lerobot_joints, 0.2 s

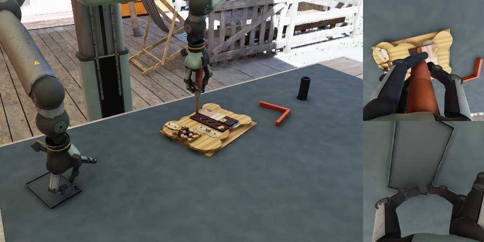R joints 66 33 -99 48 -67 3 -24, 550 -356 22, -14 3 -99, -63 77 11, 14, tips 0 -17 128, 23 103 129, 0 15 131, -23 103 129. L joints 76 40 -103 117 -81 -22 77, 396 197 142, 1 10 -100, 0 100 10, 27, tips 0 15 144, 23 0 146, 0 -30 146, -23 -1 146. Torso joints 849. Base. Camera 1332 -454 644, -74 45 -50, 52 85 0
{"right_j1.pos": 65.7, "right_j2.pos": 33.2, "right_j3.pos": -98.8, "right_j4.pos": 48.0, "right_j5.pos": -67.2, "right_j6.pos": 3.1, "right_j7.pos": -23.8, "right_grip.pos": 11, "right_thumb_x.pos": 0.0, "right_thumb_y.pos": -16.5, "right_thumb_z.pos": 128.5, "right_index_x.pos": 23.0, "right_index_y.pos": 102.8, "right_index_z.pos": 129.0, "right_middle_x.pos": 0.0, "right_middle_y.pos": 15.0, "right_middle_z.pos": 130.5, "right_ring_x.pos": -23.0, "right_ring_y.pos": 103.2, "right_ring_z.pos": 128.7, "left_j1.pos": 75.6, "left_j2.pos": 40.1, "left_j3.pos": -102.6, "left_j4.pos": 117.0, "left_j5.pos": -80.9, "left_j6.pos": -21.6, "left_j7.pos": 77.4, "left_grip.pos": 21, "left_thumb_x.pos": 0.0, "left_thumb_y.pos": 14.8, "left_thumb_z.pos": 143.9, "left_index_x.pos": 23.0, "left_index_y.pos": 0.2, "left_index_z.pos": 145.7, "left_middle_x.pos": 0.0, "left_middle_y.pos": -29.8, "left_middle_z.pos": 146.4, "left_ring_x.pos": -23.0, "left_ring_y.pos": -0.7, "left_ring_z.pos": 146.1, "t1.pos": 848.5, "forward.pos": 0.0, "left.pos": 0.0, "turn_left.pos": 0.0}

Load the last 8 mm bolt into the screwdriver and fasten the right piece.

{"right_j1.pos": 65.2, "right_j2.pos": 31.5, "right_j3.pos": -97.2, "right_j4.pos": 44.1, "right_j5.pos": -69.1, "right_j6.pos": 3.5, "right_j7.pos": -17.6, "right_grip.pos": 11, "right_thumb_x.pos": 0.0, "right_thumb_y.pos": -16.8, "right_thumb_z.pos": 128.6, "right_index_x.pos": 23.0, "right_index_y.pos": 102.5, "right_index_z.pos": 128.9, "right_middle_x.pos": 0.0, "right_middle_y.pos": 14.6, "right_middle_z.pos": 130.7, "right_ring_x.pos": -23.0, "right_ring_y.pos": 103.7, "right_ring_z.pos": 128.5, "left_j1.pos": 75.3, "left_j2.pos": 40.0, "left_j3.pos": -102.8, "left_j4.pos": 116.7, "left_j5.pos": -80.6, "left_j6.pos": -21.9, "left_j7.pos": 77.2, "left_grip.pos": 10, "left_thumb_x.pos": 0.0, "left_thumb_y.pos": -2.1, "left_thumb_z.pos": 136.1, "left_index_x.pos": 23.0, "left_index_y.pos": -0.5, "left_index_z.pos": 145.9, "left_middle_x.pos": 0.0, "left_middle_y.pos": -2.3, "left_middle_z.pos": 137.4, "left_ring_x.pos": -23.0, "left_ring_y.pos": -0.2, "left_ring_z.pos": 145.6, "t1.pos": 848.2, "forward.pos": 0.0, "left.pos": 0.0, "turn_left.pos": 0.0}
